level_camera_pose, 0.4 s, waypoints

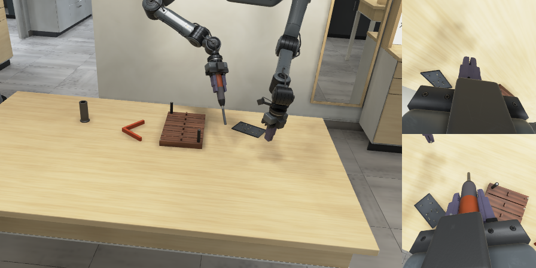R 122 650 1611, 19 77 -61, -90 -11 -42, 34. L 331 776 1419, -10 98 15, -84 0 -54, 2. Base. Camera 893, 3 48 88, 100 -6 0
R530662653519577439410489458034 L583694605490598515416500446002 B500500500

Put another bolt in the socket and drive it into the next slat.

R566670649525549417407488465000 L583694605490598515416500446000
